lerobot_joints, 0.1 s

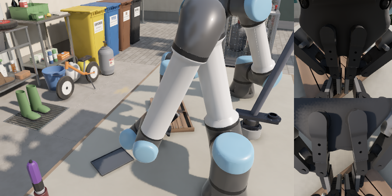R joints 49 28 101 131 90 -27, 360 131 812, 2 2 -100, 97 -24 1, 4. L joints -15 16 143 109 32 35, 363 149 807, -18 -92 -34, -98 19 0, 30. Camera 72 1046 1454, 34 -82 -47, -93 -38 -2
{"right_j1.pos": 49.1, "right_j2.pos": 28.4, "right_j3.pos": 100.8, "right_j4.pos": 131.0, "right_j5.pos": 90.0, "right_j6.pos": -27.0, "right_grip.pos": 5, "left_j1.pos": -14.5, "left_j2.pos": 16.3, "left_j3.pos": 142.8, "left_j4.pos": 109.1, "left_j5.pos": 32.1, "left_j6.pos": 35.3, "left_grip.pos": 36}

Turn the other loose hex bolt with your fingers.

{"right_j1.pos": 49.1, "right_j2.pos": 29.9, "right_j3.pos": 101.9, "right_j4.pos": 132.5, "right_j5.pos": 90.1, "right_j6.pos": -27.3, "right_grip.pos": 0, "left_j1.pos": -14.6, "left_j2.pos": 16.3, "left_j3.pos": 142.6, "left_j4.pos": 108.7, "left_j5.pos": 32.2, "left_j6.pos": 35.2, "left_grip.pos": 0}
